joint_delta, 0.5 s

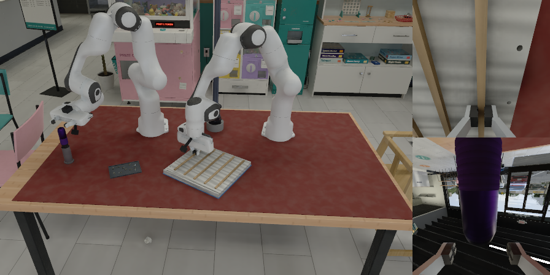R joints -40 1 -20 158 137 70 -165, 389 -712 217, 94 -34 -9, 35 94 0, 70. L joints 77 28 -15 132 19 22 15, 319 -84 38, 0 0 -100, -51 -86 0, 8. Camera 1731 66 973, -86 -6 -51, -7 100 0

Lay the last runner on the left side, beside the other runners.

L497507504497503496499492
